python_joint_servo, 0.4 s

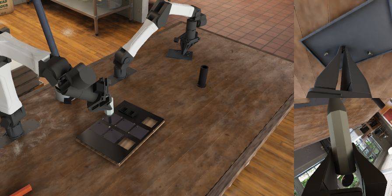R joints 16 -1 101 35 49 0, 394 -86 213, 33 78 -53, -65 59 47, 34. L joints -77 51 55 74 89 4, 165 720 15, 1 0 -100, -99 17 -1, 6. Camera 1034 -653 883, -51 62 -60, 75 66 4
right.servo_j([0.281, -0.011, 1.754, 0.612, 0.849, 0.007])
right.gripper.move(0.034)
left.servo_j([-1.337, 0.889, 0.968, 1.285, 1.560, 0.062])
left.gripper.move(0.006)

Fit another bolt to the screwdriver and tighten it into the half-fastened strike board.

right.gripper.move(0.024)
left.servo_j([-1.337, 0.889, 0.949, 1.302, 1.563, 0.054])
